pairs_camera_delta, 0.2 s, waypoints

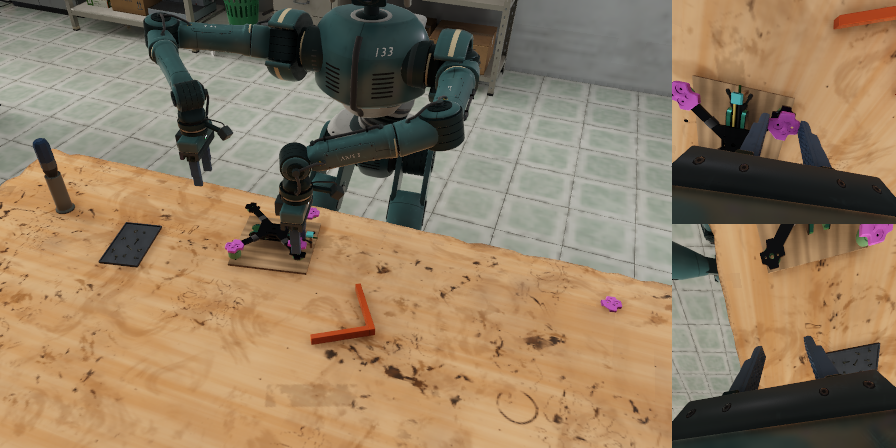R -326 -123 1372, 0 77 64, -16 63 -76, 55. L -83 38 1243, -1 77 63, -17 62 -76, 41. Base. Camera 905, 0 -77 -63

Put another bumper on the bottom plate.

R: rotation rx=+0.0 ry=+0.1 rz=+0.0 | L: position x=+0 y=+1 z=+1 rotation rx=+1.5 ry=-0.3 rz=+0.4 grip=-10
